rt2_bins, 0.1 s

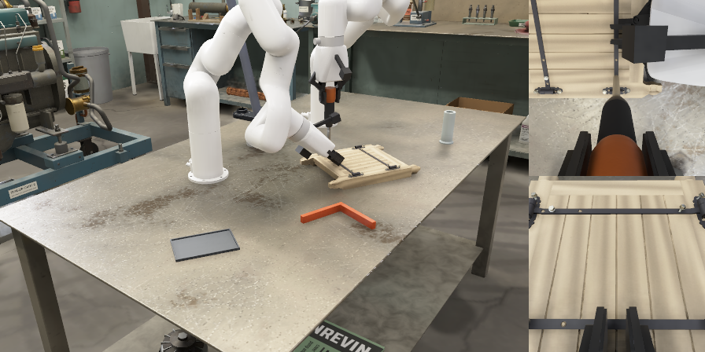R 374 -96 58, 38 65 -66, 86 -51 0, 14. L 321 -44 232, 0 0 -100, -51 -86 0, 37. Camera 1088 -1303 596, -58 71 -39, 78 62 -3

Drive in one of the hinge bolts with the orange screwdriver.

0 128 128 128 128 128 128 214 124 127 134 128 128 128 255
